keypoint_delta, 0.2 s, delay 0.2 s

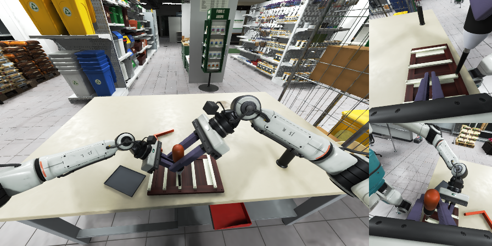R -35 333 231, -74 65 -18, -24 0 97, 36. L -23 499 316, 75 66 3, 4 0 -100, 8. Base. Head -4 38. Camera 537, 0 61 79, 100 0 0

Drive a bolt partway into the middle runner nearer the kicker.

R500502500498501510503500490 L500502500499502494498502503 B500500500
